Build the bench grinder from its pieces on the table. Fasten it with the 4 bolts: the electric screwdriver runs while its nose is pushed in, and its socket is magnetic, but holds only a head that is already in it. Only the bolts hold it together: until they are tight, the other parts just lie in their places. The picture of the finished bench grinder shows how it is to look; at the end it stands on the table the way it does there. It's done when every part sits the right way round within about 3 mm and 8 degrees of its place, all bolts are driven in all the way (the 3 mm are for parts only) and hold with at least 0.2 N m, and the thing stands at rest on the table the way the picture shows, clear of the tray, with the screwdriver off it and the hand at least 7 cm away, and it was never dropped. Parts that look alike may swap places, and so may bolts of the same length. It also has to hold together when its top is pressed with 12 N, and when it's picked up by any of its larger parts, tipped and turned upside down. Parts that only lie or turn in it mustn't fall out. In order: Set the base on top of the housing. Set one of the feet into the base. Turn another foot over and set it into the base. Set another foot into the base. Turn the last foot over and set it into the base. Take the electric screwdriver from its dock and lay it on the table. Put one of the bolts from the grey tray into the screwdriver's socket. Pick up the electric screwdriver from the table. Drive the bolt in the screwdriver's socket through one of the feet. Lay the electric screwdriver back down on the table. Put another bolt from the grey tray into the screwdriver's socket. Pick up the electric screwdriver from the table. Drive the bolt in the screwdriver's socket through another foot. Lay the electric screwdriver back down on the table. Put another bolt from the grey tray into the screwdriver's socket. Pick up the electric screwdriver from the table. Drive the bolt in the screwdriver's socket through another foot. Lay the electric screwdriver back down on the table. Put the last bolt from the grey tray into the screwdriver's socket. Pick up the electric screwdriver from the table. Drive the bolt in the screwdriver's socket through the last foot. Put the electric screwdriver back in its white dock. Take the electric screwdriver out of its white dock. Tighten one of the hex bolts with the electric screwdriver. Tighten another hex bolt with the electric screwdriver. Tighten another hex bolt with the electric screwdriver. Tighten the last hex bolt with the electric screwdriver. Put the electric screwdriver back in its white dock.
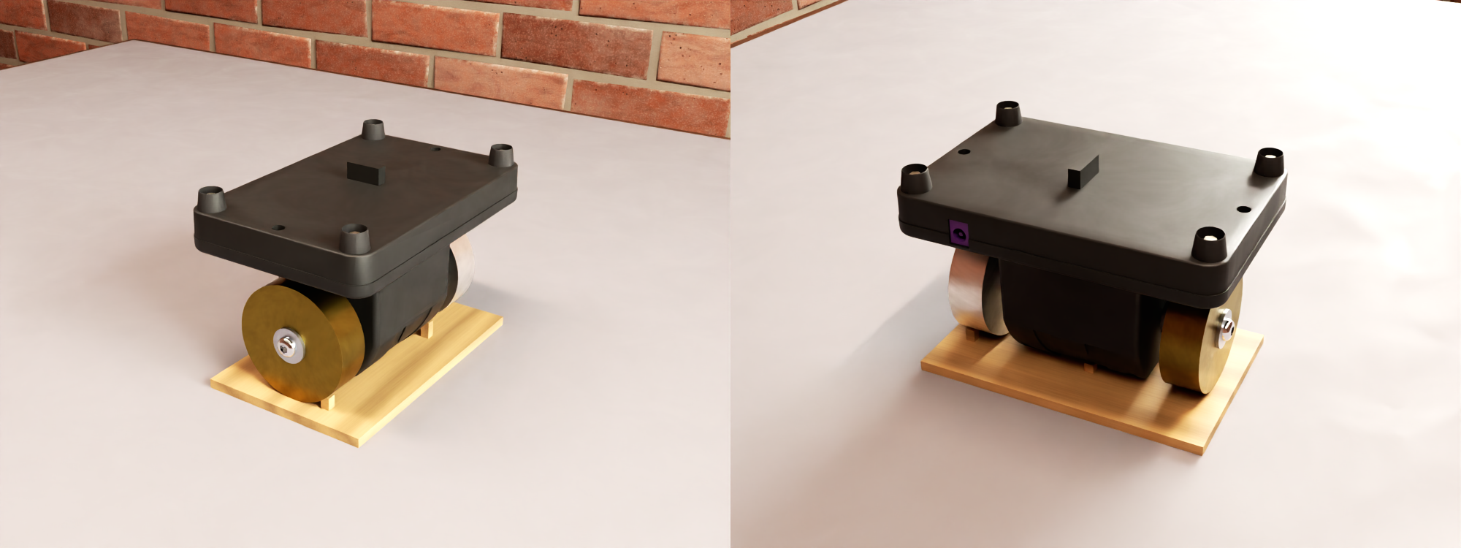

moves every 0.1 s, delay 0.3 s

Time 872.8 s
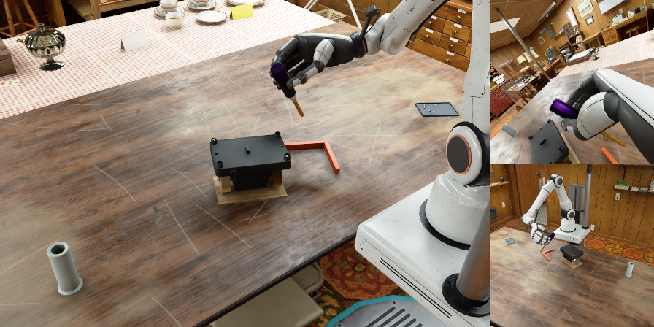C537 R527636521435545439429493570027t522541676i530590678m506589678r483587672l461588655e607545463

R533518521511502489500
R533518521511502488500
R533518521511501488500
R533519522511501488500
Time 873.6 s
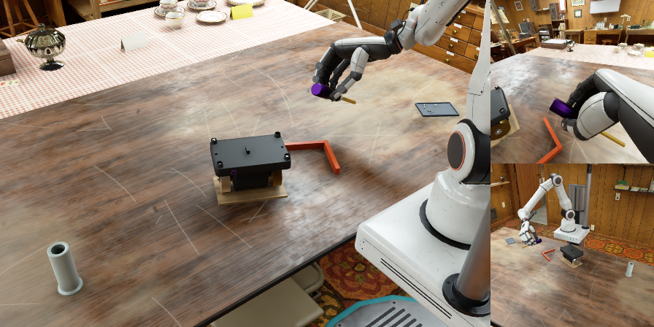C537 R559656542452581466433492573027t522541676i530590678m506589678r483587672l461588655e614545463

R532519521508499487500
R531520520508498488500
R527520517507498490500
R521520514506498491500t501534488
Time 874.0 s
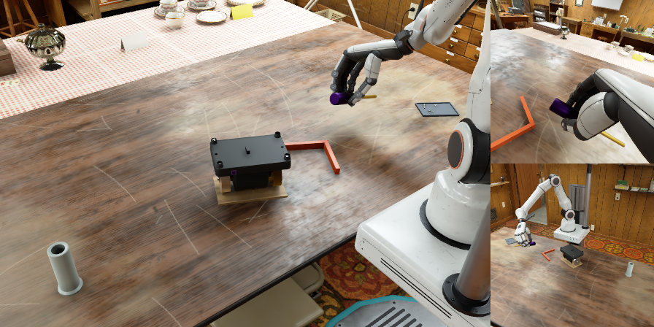C537 R573665550466591475431494572027t522541676i530590678m506589678r483587672l461588655e615546465

R516520510505499493500
R508517505
R503515502502499498500
R500510500r500495498
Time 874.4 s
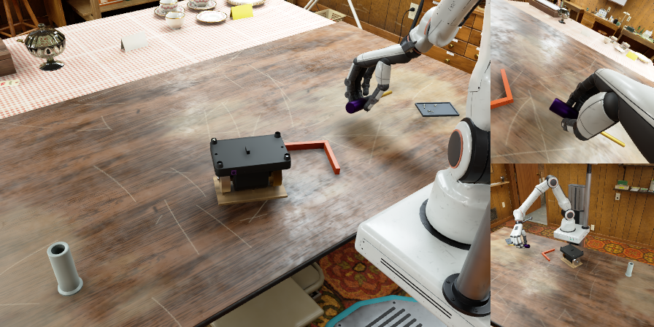C537 R587676559482597483428498569027t522541676i530590678m506589678r483587672l461588655e617550472

R500505499
hold
R500499499
hold
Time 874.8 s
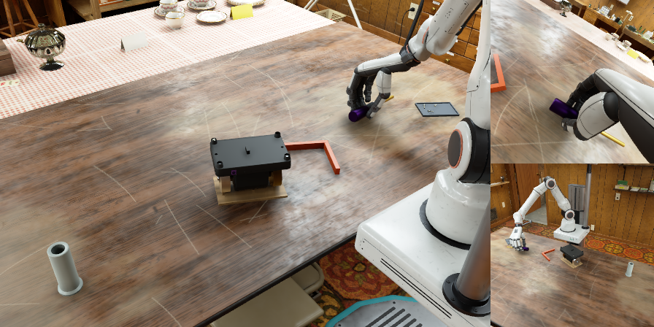C537 R588682561484598485427499569027t522541676i530590678m506589678r483587672l461588655e618551475

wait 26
R500499499
R500500499
R500501499501499499500
R500502499
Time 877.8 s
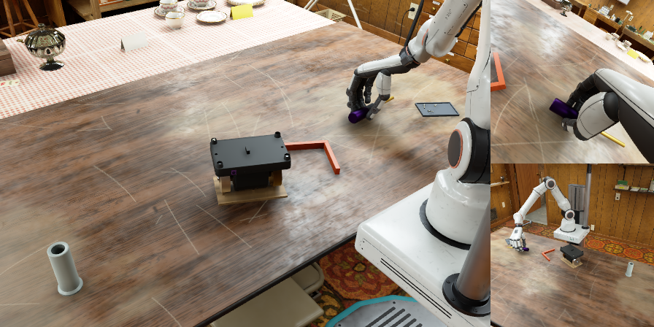C537 R588683561484598485428499569027t522541676i530590678m506589678r482586672l461588655e618551475

R501503499501499499500
R501503499501499499500
R500502499
R500501499t500534488
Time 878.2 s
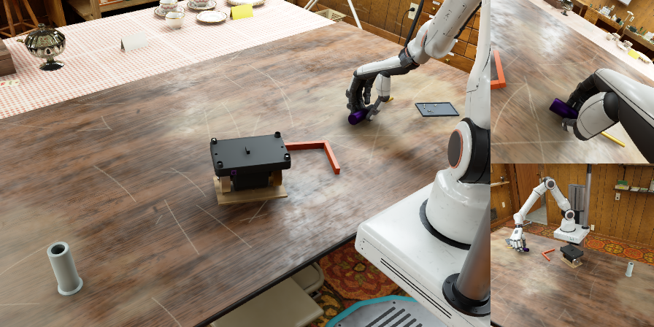C537 R588684561485598486427499568027t522541676i530590678m506589678r482586672l461588655e618552476

R500498499m501489495
hold
hold
hold
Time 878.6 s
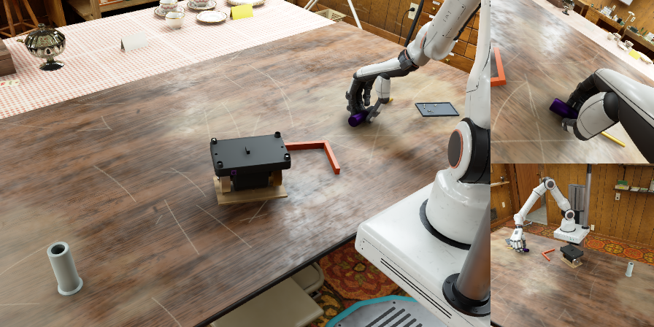C537 R589685560486598486426499568027t522541676i530590678m506589678r482586672l461588655e618552477

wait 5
R500499500500500500500t500517496i499491498m500494498r500498499
Rt501500500i500499500m500499500r500499500
Rt500499500i500501500m500501500r500501500l500501500
Rt500499500i500502500m500502500r500502500l500502500
Rt499499500i500502500m500503500r500503500l500503500
Rt499498500i500503500m500503500r500503500l500504500
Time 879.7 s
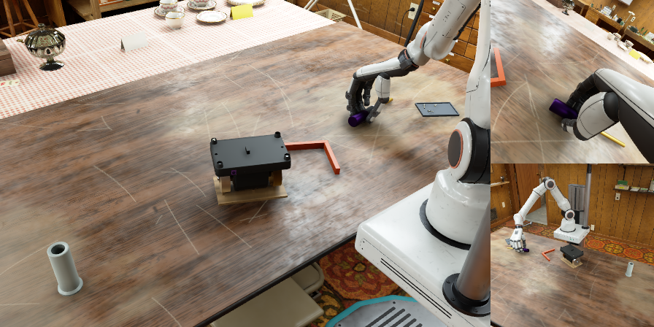C537 R588685561486598486426499568030t522539677i530591678m506589678r482587672l461588655e618552477

Rt499493500i500508500m500509500r500512500l500512500
Rt500492500i500509500m500511500r500513500l501514500
Rt500494500r500511500l500512500
hold
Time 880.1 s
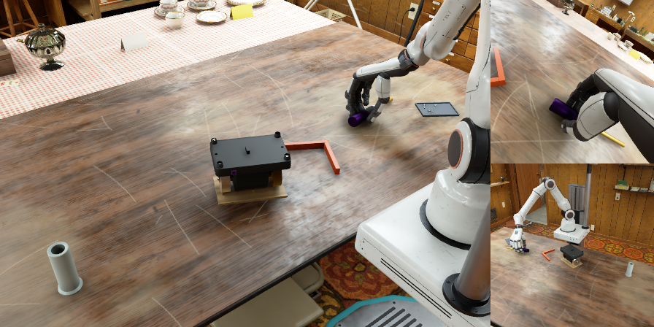C537 R588685561486598486426499568036t522537677i530595678m506593678r482591672l461592655e618552477

hold
hold
hold
hold
hold
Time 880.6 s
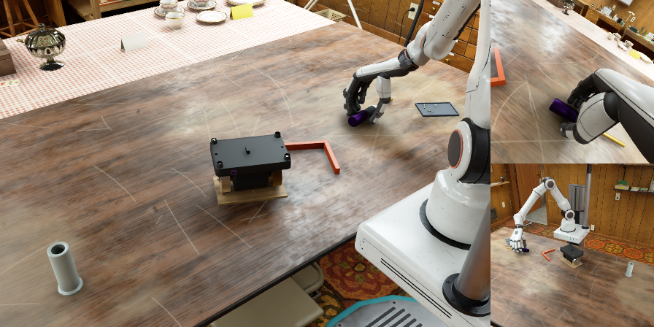C537 R588685561486598486426499568052t521529677i530603678m506603678r482604672l461606655e618552477

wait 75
R500498499
R500496499
R500491499
R501485499
R501481499
R500479499
R500480499
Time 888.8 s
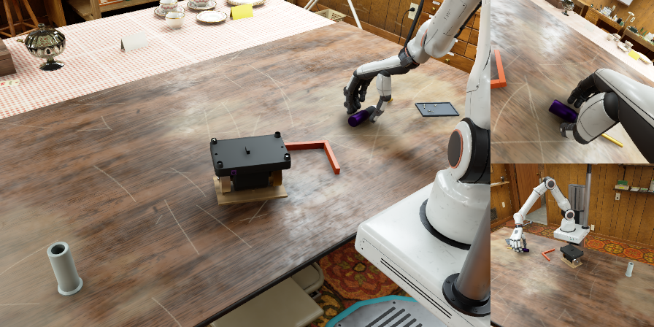C537 R589682561486598486426499568052t521529677i530603678m506603678r482604672l461606655e617551474

R500486499
R500492499
R500496500
R500498500
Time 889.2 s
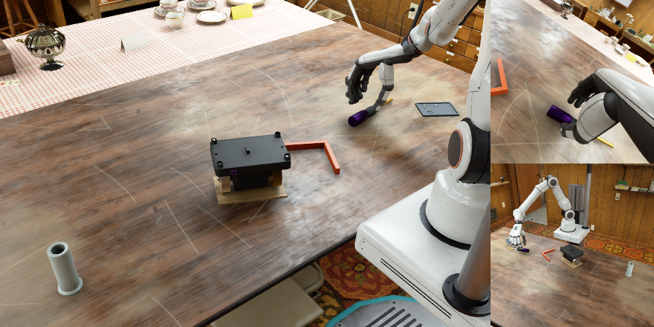C537 R589674560486598487426499568052t521529677i530603678m506603678r482604672l461606655e617549470

hold
hold
hold
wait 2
Rt500499500i500503500m500499499
